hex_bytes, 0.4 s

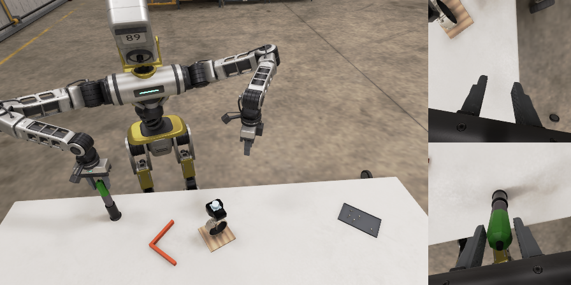R -449 742 618, 0 100 -1, -100 0 -6, 41. L 108 633 694, 0 100 0, 28 0 96, 36. Base. Camera 944, -2 65 76, 100 3 0

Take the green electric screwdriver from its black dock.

7FF7FB8E3800800800A0E800800800800800800AB2800800800
